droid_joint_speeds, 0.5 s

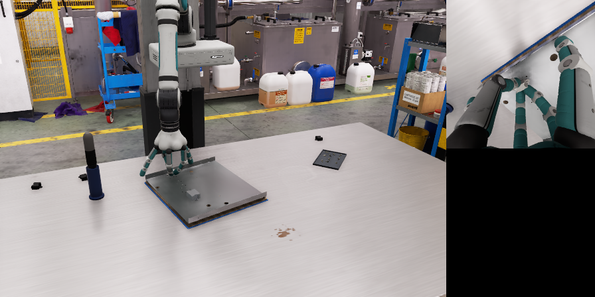R joints 20 56 101 -2 22 -31, 539 -180 45, 1 -2 -100, 98 21 0, 10, tips 0 -13 146, 89 -29 145, 8 11 146, -7 10 146, -94 -30 143. Torso joints 780. Base. Camera 1702 -468 650, -85 35 -40, 38 93 0

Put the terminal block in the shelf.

[0.01, 0.05, -0.05, 0.01, 0.03, 0.00, 1.00, 0.000, 0.000, 0.000, 0.000, 0.000, 0.000, 0.000, 0.000, 0.000, 0.000, 0.000, 0.000, 0.000, 0.000, 0.000, 0.000, 0.000, 0.000, 0.000]
